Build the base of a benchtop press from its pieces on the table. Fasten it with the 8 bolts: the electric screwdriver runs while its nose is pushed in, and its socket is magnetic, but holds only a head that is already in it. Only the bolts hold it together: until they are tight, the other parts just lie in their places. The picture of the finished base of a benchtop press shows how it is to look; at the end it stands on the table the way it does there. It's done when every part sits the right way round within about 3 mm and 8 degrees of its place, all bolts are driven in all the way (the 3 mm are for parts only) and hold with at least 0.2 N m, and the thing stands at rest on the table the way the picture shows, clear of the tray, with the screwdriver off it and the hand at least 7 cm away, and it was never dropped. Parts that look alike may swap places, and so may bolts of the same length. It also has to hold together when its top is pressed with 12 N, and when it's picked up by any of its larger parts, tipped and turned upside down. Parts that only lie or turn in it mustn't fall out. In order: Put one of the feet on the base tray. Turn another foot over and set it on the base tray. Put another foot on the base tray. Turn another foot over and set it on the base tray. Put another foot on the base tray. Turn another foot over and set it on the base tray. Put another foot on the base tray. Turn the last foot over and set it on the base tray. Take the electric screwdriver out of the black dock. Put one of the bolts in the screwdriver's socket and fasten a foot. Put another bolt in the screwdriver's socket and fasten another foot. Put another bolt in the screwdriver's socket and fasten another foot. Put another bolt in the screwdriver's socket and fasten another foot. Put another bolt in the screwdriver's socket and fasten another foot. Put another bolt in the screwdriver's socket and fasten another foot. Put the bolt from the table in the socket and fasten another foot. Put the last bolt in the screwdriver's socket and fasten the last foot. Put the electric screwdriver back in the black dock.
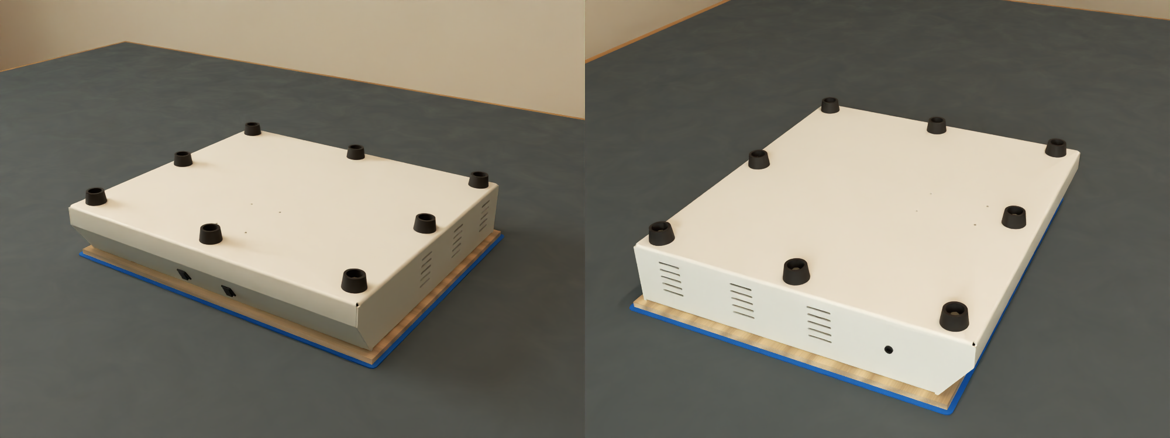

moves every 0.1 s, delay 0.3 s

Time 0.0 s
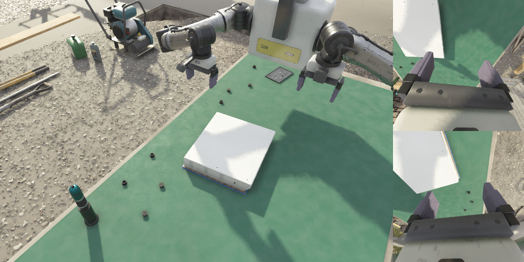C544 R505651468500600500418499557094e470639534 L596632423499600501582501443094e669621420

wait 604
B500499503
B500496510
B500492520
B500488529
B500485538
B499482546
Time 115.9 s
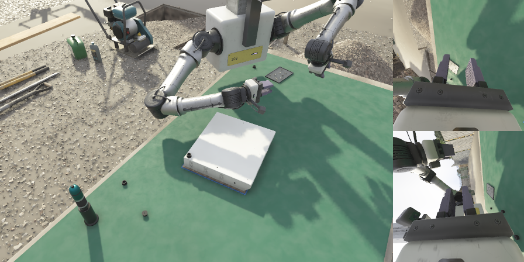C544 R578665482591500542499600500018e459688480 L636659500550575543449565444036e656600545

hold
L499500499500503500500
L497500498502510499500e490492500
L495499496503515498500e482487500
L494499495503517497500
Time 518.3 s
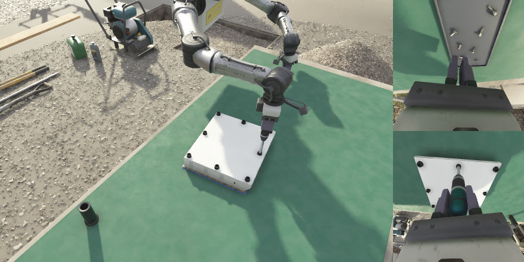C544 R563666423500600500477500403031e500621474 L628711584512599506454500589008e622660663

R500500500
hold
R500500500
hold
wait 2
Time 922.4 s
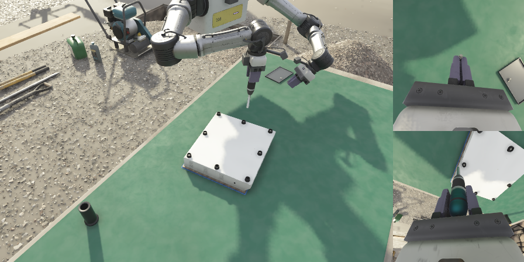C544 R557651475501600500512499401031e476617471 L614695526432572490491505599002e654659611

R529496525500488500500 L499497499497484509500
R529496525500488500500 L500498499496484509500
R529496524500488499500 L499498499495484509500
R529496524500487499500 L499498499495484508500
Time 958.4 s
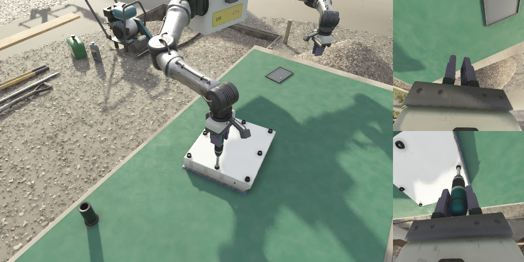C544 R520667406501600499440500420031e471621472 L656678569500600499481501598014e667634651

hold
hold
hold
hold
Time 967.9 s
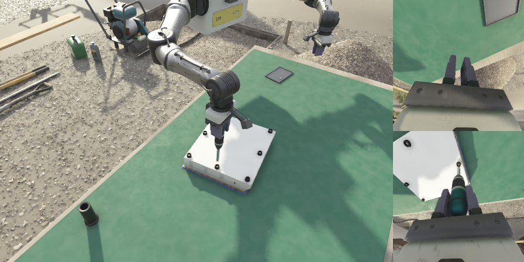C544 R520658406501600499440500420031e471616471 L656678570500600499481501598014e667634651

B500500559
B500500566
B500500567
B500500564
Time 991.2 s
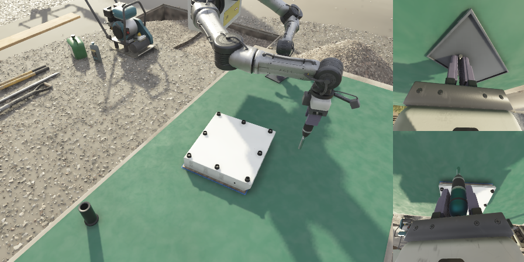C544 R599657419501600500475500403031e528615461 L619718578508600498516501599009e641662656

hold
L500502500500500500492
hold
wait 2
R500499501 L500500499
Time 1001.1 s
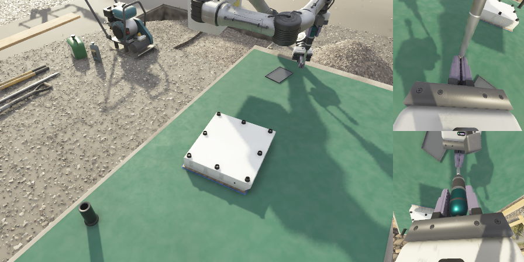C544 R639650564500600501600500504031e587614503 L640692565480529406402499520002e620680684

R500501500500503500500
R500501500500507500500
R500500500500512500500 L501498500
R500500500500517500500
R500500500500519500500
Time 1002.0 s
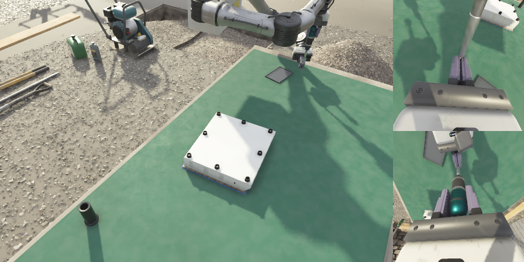C544 R639650564501600501598499479031e587614503 L640692565480529406402499520002e620680684

R500501500500519500500
R500501500500519500500e500498499
R500501500500519500500 L500499500e500500500
R500500500500519500500
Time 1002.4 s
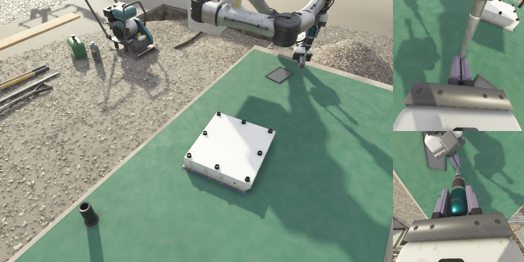C544 R640650565501600501588499452031e587615503 L640692565480529406402499520002e620680684

R501500500500519500500
R501502500500519500500
R500500500500519500500
R500500500500519500500
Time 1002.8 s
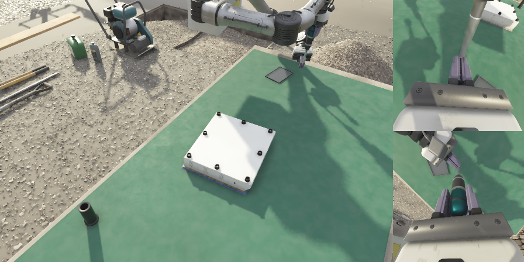C544 R640649565501600501570499429031e587613502 L640692565480529406402499520001e620679684

R500500500500518500500
R500500500500518500500
R500500500500519500500
hold
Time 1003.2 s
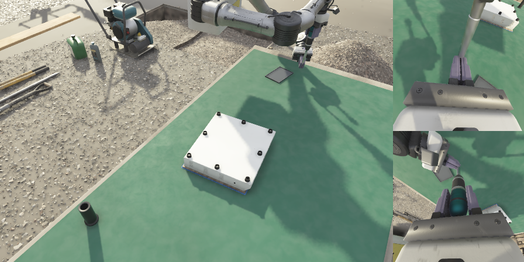C544 R640650565501600500546500411031e587614503 L640692565480529406402499520000e620680684

R500500500500497500500
R500500500500492500500
hold
hold
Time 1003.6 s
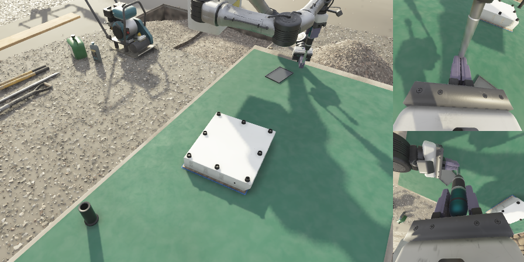C544 R640650565501600500524499403031e587614503 L640692565480529406402499520001e620680684

hold
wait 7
R500500500501501500500
R500501501501504500500
hold
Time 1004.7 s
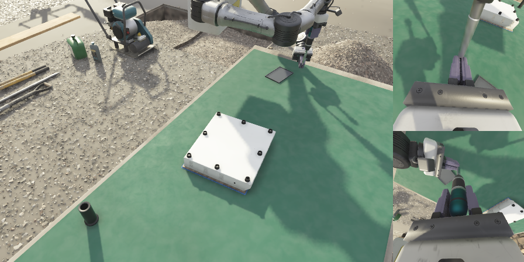C544 R640650565502600500530499405031e587614503 L640692565480529406402499520002e620680684

R500502501500498500500
R500502500501496500500
R500501500501500500500
R500501500501503500500 L500499499500500500514
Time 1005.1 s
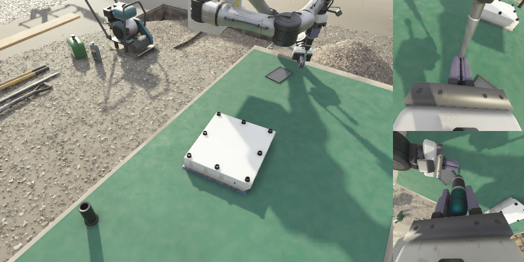C544 R640650565502600499527499404031e587614503 L640692565480529406402499520002e620680684

L500499500500500500512
R500501501501501500500 L500499500
hold
hold
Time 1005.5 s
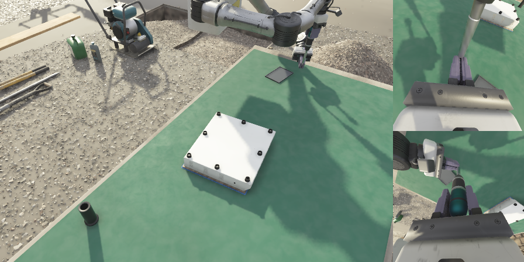C544 R640651565502600499527499404031e587614503 L640692565480529406402499520002e620680684

hold
hold
hold
hold
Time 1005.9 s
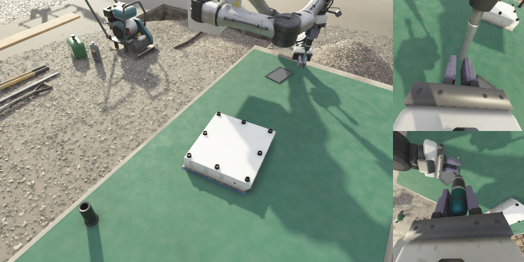C544 R640651565502600500527500404031e587615503 L640692565480529406402499520014e620680684

hold
hold
hold
R501498500
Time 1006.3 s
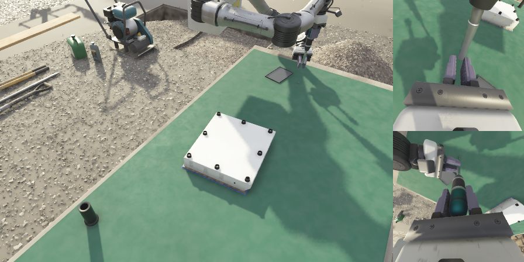C544 R640651565502600500527500404031e587615503 L640692565480529406402499520014e620680684

R500495500
R500491500
R500487499
R500486500
R500488500
R500491500
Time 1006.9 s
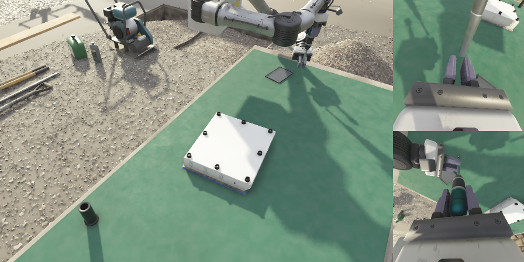C544 R640648565502600500527500404031e587614503 L640692565480529406402499520014e620680684

R500493500
hold
R501498500
hold
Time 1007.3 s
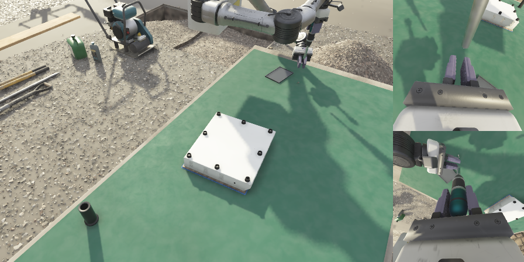C544 R640644565502600500527500404031e587611503 L640692565480529406402499520014e620680684

hold
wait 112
R497499498500501500500 L500500500500502499500
R493499493500502500500 L499500500501505499500
R489499488500504500500 L499501499502508498500
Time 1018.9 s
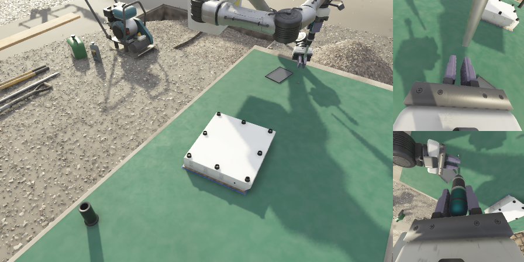C544 R640643565502600500527500404031e587611503 L640692565480529406402499520014e620680684

R486500484500506500500 L498502499503511497503
R482500480500507500500 L497503500503514497500
R478499476500508501500 L497503500504516496500
R475499473500510501500 L497503500504517496500
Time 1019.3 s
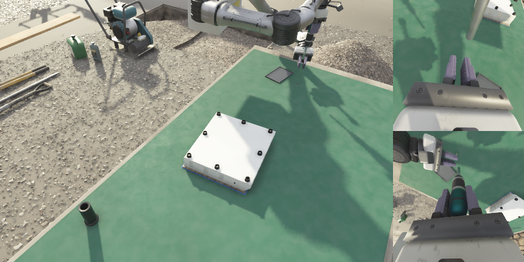C544 R636643561502600500522500403031e585611500 L639692565473532409404501529014e621679683

R474500473500510500500 L498502500504517496497
R473500473500510500500e473499474 L497503501505517496500
R473499473500510501500 L498504502505517496500
R474499472500510501500 L498503501505517496500
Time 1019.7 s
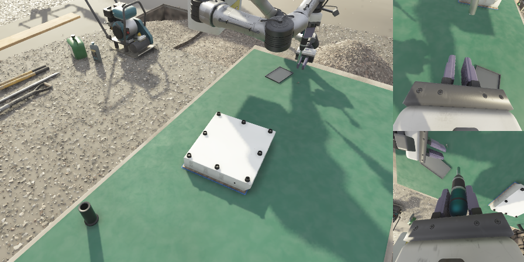C544 R627644550502600500509500400031e576613489 L638694565454539420414504551017e626677677

R474500472500510500500 L498502501504517496500
R473501472500510500500 L498503501504517496500
R473500473500510501500 L498504502504517496500
R473499473500511501500 L498504502504518495503
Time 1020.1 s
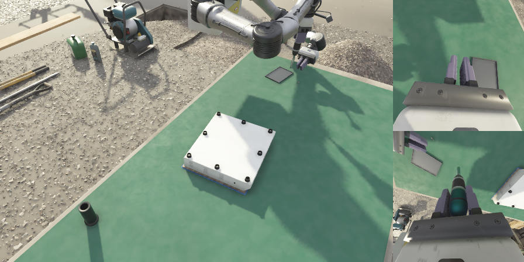C544 R615644538502600500494500400031e564613478 L637695566438547437431504572011e631673670

R474499473500511500500 L499503501504517495500
R474499473500510500500 L499502501503517495500
R474500473500510501500 L499503502502517495500
R474500474500509501500e462497488 L499503502502517495496
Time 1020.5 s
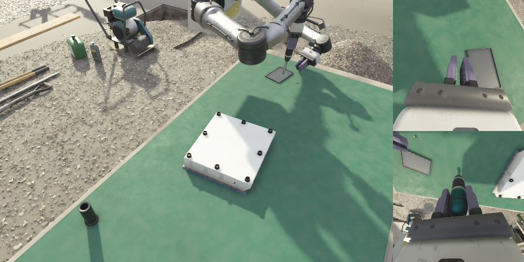C544 R603644526501600500478500403031e549614469 L636697567427555459452503588011e635670661

R476499475500509500500 L499503501501518494500e505488480
R479499478499508500500 L500503501500518494500
R483499482499506500500 L501503501500517494505
R487500487500505500500 L500504502500517494500
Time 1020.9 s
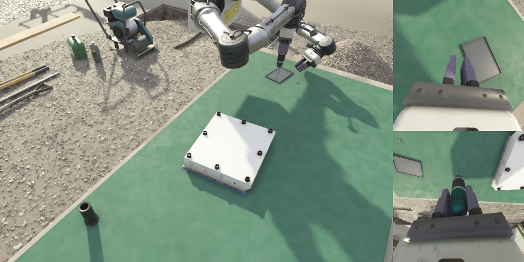C544 R592644514501600500464500407031e533614462 L635698567424562480477503597014e638666652

R491499491500504500500 L500503502499517494500
R495499494 L500503501499517494500
L501502501499517494500e504489486
L502502501499517494500e506484487
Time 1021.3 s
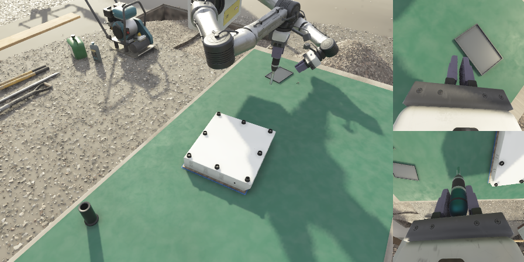C544 R585644507501600499455500411031e520613460 L635700568427568500504504600009e640662645

L502503501499517494500e507482487
L501503500499517494500e506482488
L501503500498517495500
L501502500498517495500e503488490
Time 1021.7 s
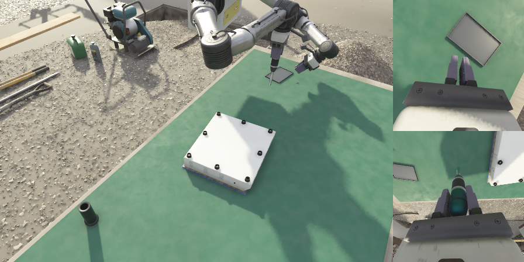C544 R584644506501600499454499411031e518613459 L636701569436575517530504595009e641657639

L501503501498517495500e505484491
L502502501497518495500
L502502500496518496500
L501503499496517496500
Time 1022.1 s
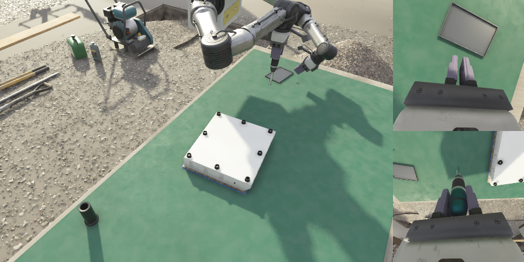C544 R584644506501600499454499411031e518613459 L636702569448580530554503584009e643651634

L501503499496517496500
L501502499495517497500e502493497
L502502499495517498500
L502503499495517498500
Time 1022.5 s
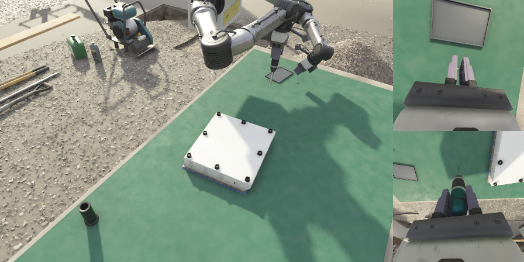C544 R584644506501600499454499411031e518613459 L637704569463585538575503567009e644647631

L501504499494517498500
L501503499494517498500
L501502498494517498500
L501502498494517498500
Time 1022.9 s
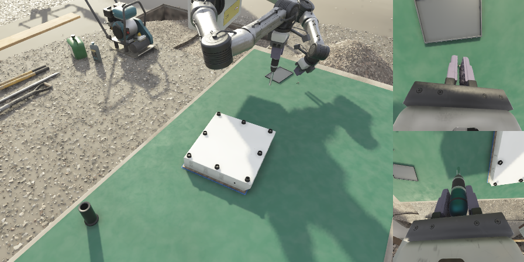C544 R584644506501600499454499411031e518613459 L637705569476589539590505544009e645645630

L501502498494517498500
L501502498495517499500
L501503498495517499500
L501503498494517499500
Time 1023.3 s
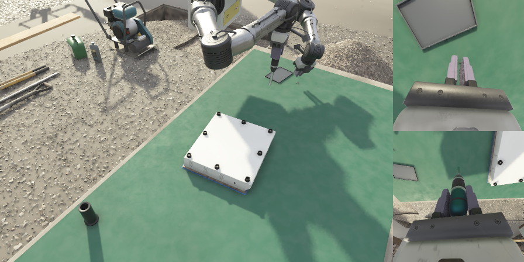C544 R584644506501600499454499411031e518613459 L638706568489593535598504519009e646644631

L500503498494517500500
L500503498495517501500e503495504
L500502498495517501500e502499506
L501502498494517502500
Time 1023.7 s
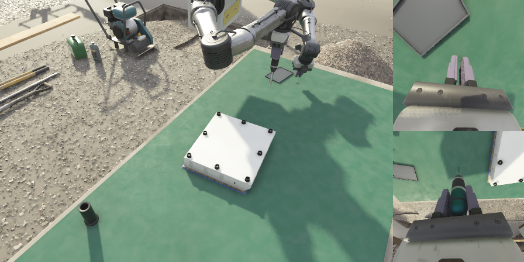C544 R584644506501600499454499411031e518613459 L638707567499596528600503492009e646643633

L500502498495517503500
L500502498495517503500
L499502497495517503500
L499503498495517503500
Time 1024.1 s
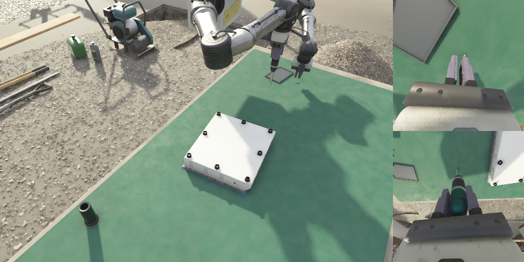C544 R584644506501600499454499411031e518613459 L638708566503598520594504466009e647643635

L499503498496517504500
L499502498496517504500
L499502498495517504500
L499502498495517504500
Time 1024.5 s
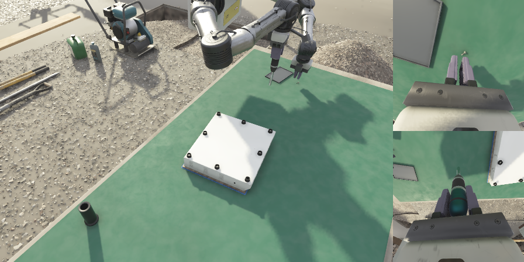C544 R584644506501600499454499411031e518613459 L638709565503599512582504443009e648643638

L499502498496517504500
L499502498496517504500
L499502498495516504500
L499502499496515504500
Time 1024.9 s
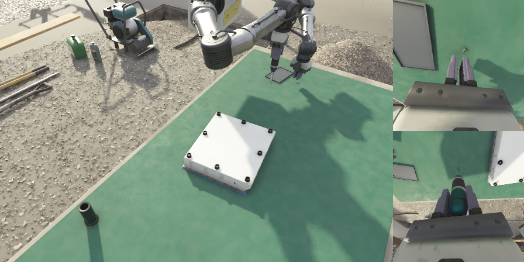C544 R584644506501600499454499411031e518613459 L638710564499600505564504423009e648643640

L499502499497513503500
L499501498497510502500
L499500498498507502500
L500500499499504501500
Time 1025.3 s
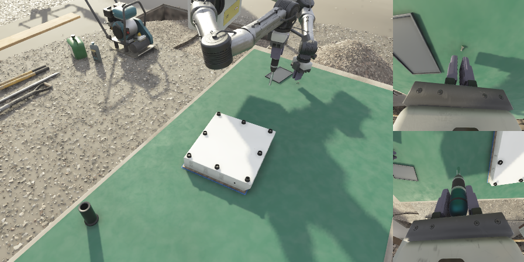C544 R584644506501600499454499411031e518613459 L637711564494600500543502410009e648644643

hold
L500500500
hold
hold
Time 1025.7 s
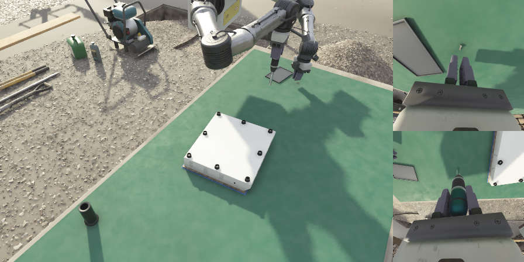C544 R584644506501600499454499411031e518613459 L637712563492600498534501406009e648644643

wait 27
L500502500
L500509500
L500515501500499500500
L500516501
L500514500
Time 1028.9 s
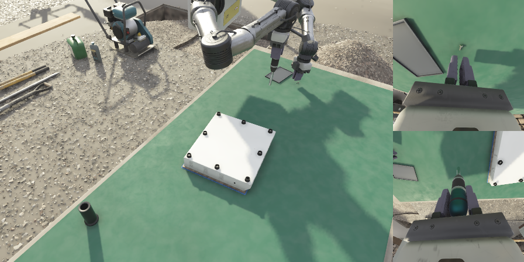C544 R584644506501600499454499411031e518613459 L637712563492600498535501406009e648644643

L501510499
L501506499
L500502500
hold
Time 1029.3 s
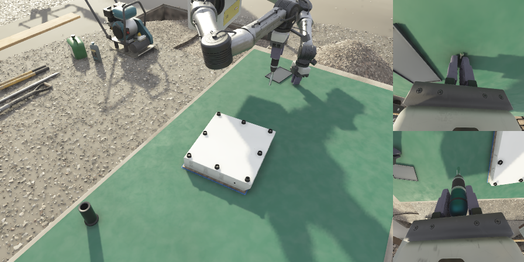C544 R584644506501600499454499411031e518613459 L637719564492600498535501406009e647648643

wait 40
L500502500500500500491
hold
hold
hold
hold
hold
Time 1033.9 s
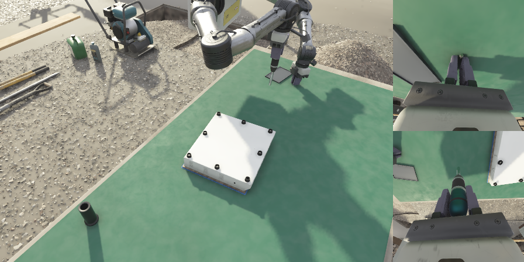C544 R584644506501600499454499411031e518613459 L637719563493600498535501407009e646648642

L500501500
R502499502500498500500 L499494500
R504499504500495500500 L499486500500501500500e504489501
R507499506500492500500 L500483499500504496500
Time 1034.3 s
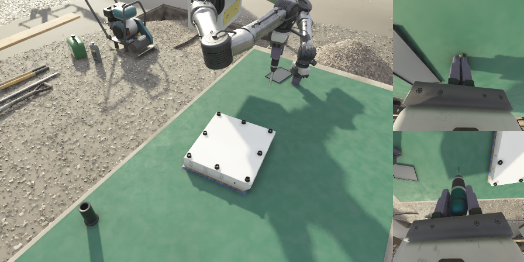C544 R584644506501600499454499411031e518613459 L637719563493600498535501407002e646648642

R510500507500489500500 L501486497501507492500
R511500509500487500500 L499490496502509490500
R512499510500485500500 L498493495502511488500
R513499510500485500500 L499494496502512487500
